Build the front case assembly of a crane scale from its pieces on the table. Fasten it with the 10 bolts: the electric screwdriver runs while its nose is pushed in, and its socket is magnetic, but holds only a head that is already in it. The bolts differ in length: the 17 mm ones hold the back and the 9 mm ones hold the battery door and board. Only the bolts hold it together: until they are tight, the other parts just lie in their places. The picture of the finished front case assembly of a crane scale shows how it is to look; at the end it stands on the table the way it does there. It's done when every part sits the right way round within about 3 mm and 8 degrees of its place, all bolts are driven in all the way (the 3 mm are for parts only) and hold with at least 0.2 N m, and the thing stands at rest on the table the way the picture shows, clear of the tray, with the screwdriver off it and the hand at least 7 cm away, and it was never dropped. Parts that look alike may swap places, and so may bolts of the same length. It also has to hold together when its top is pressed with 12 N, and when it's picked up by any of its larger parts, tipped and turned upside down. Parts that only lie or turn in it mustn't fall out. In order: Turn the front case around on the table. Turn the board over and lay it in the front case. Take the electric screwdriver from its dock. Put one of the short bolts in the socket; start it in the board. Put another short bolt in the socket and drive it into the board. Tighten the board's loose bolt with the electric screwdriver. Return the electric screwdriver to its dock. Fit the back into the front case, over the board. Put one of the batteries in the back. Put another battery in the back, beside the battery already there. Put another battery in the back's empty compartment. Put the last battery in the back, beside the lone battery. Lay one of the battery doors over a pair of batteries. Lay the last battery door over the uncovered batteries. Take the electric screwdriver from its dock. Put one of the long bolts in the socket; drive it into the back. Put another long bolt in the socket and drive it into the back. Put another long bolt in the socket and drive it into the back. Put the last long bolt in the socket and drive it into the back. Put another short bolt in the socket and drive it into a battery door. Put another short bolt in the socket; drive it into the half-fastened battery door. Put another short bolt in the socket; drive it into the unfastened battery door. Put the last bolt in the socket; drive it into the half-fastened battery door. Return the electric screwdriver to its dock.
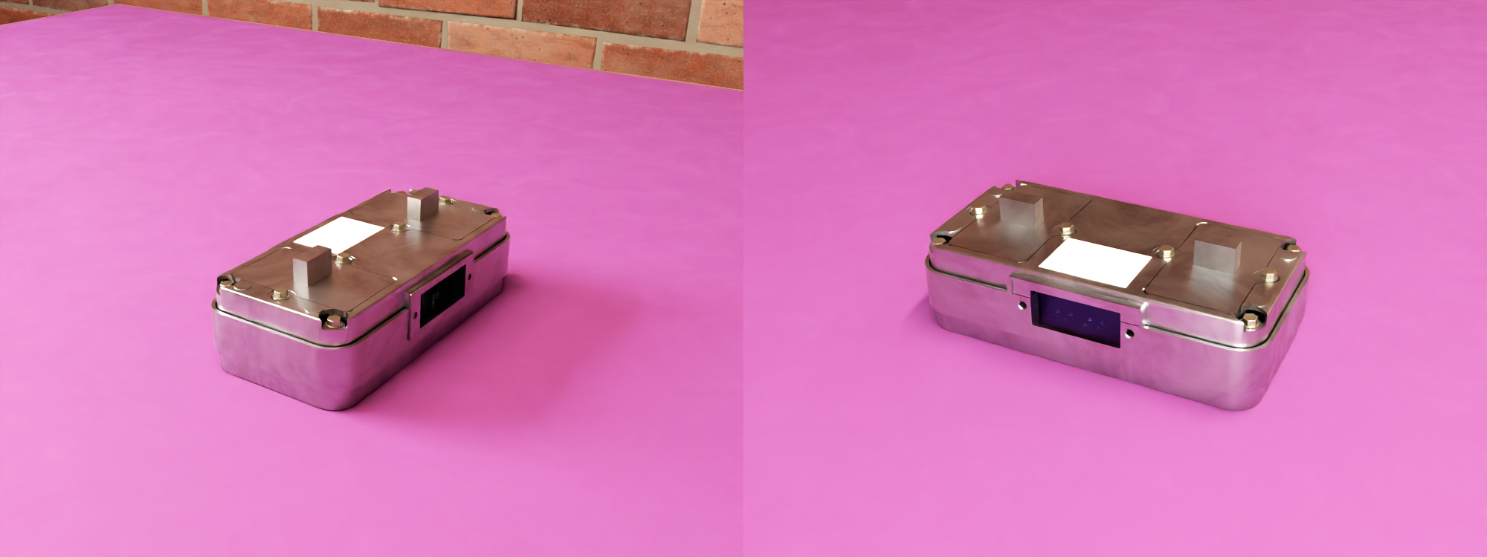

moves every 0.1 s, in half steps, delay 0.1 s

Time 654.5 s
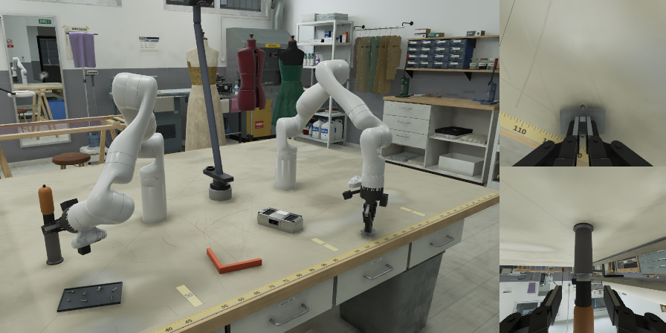C516 R359618513431541560435501424059e420525517 L599647569498600500547501588007e572516623

hold
hold
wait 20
L500498500
L500484500
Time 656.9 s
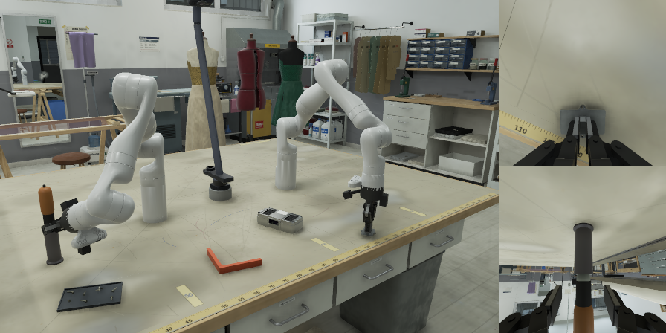C516 R359618513431541560435501424059e420525517 L599647569498600500547501588007e571516623

L497468501
L485450503
L465448511500502500500
L437454517500504500500
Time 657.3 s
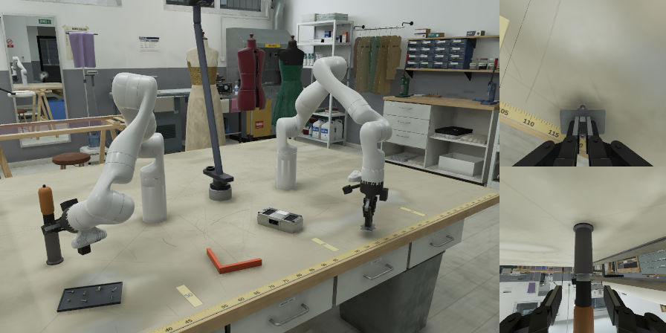C516 R359618513431541560435501424059e420525517 L598641569498600499547501588007e569513625

L416466527502506501500
L407474528502506501500
L409474527500504500500
L407476528500504500500
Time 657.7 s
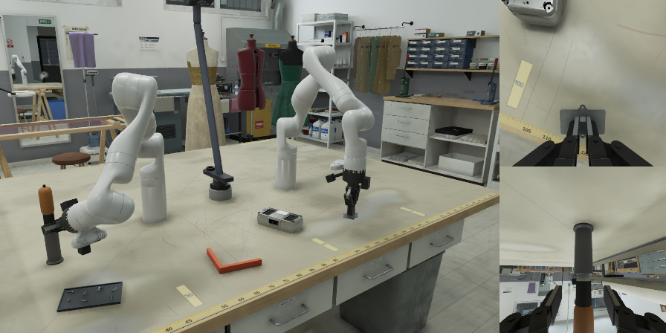C516 R359618513431541560435501424059e420525517 L579632575498600499550502587007e556501634

L406480530500506500500
L406482530502506501500
L403488531502506501500
L404492529500506500500
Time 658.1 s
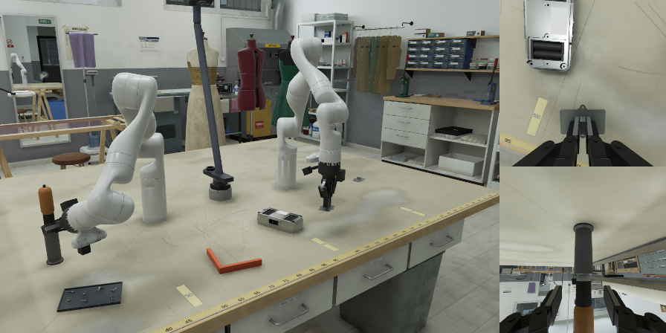C516 R359618513431541560435501424059e420525517 L559628581498600499554502584007e546494640

L403498531500506500500
L404502529502506501500
L404506529502506501500
L407508528500504500500
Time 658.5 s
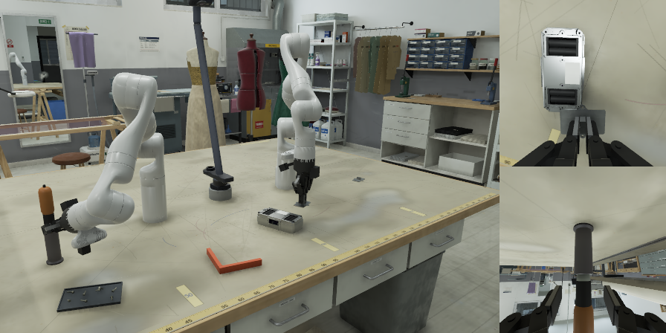C516 R359618513431541560435501424059e420525517 L538628588498600500557501582007e536492644

L407510526500504500500
L415512526500506500500
L431514521
L451516515
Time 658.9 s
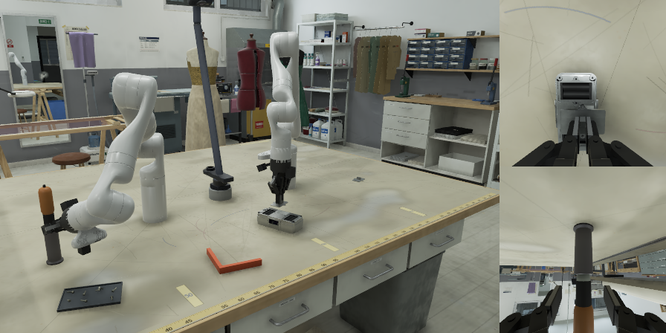C516 R359618513431541560435501424059e420525517 L521629593498600500560501580007e528491646

L471516508502502501500
hold
L497502501
hold
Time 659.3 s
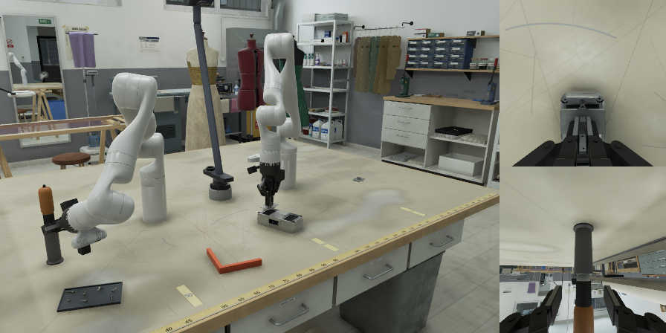C516 R359618513431541560435501424059e420525517 L514632595498600500561501579007e525492645

hold
hold
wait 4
L500500500498500499500
hold
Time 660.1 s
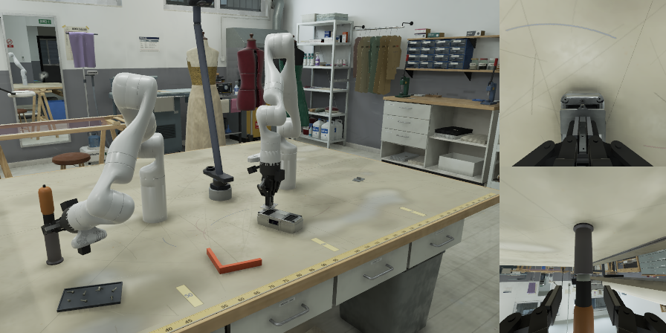C516 R359618513431541560435501424059e420525517 L514632595498600500561501579007e525492645

hold
hold
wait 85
L500502500504500502500
L499510502510498507500
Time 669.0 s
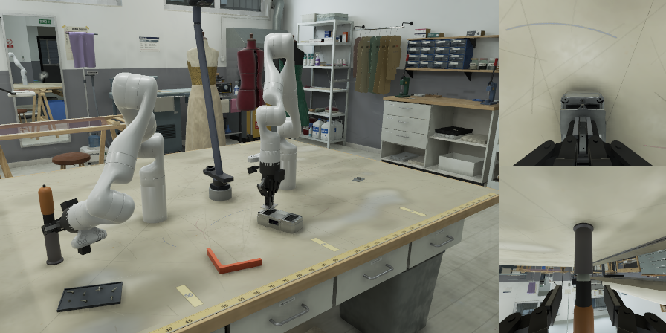C516 R359618513431541560435501424059e420525517 L514632595498600500561501579007e525492645

L501518503515496510500
L502518501513496509500
L501514498510498507500
L501510498508500506500
